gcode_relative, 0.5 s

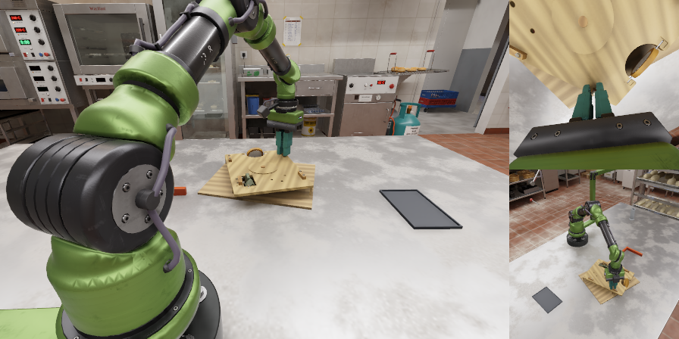R 503 -230 57, 0 0 -100, 64 77 0, 11. Camera -174 -122 314, 90 -2 -43, -3 -100 -1

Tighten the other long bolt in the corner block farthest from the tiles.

G91 G1 X-0.9 Y-4.3 Z-0.1 A-0.2 B0.3 C42.3 S11.0
